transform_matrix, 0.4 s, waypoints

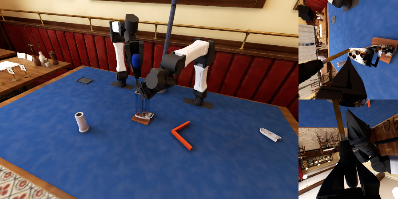R 377 -19 311, 74 54 -41, -57 82 6, 34. L 353 2 208, -14 -79 -59, 10 58 -81, 0. Camera 900 226 560, -77 -26 -58, -35 94 4
right matrix: -0.366 -0.569 0.737 0.377 -0.191 0.821 0.539 -0.019 -0.911 0.057 -0.409 0.311; gripper: 0.034
left matrix: -0.985 0.103 -0.139 0.353 0.173 0.582 -0.795 0.002 -0.001 -0.807 -0.591 0.208; gripper: 0.000

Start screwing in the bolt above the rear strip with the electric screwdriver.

right matrix: -0.345 -0.573 0.743 0.374 -0.182 0.818 0.546 -0.020 -0.921 0.053 -0.387 0.312; gripper: 0.024
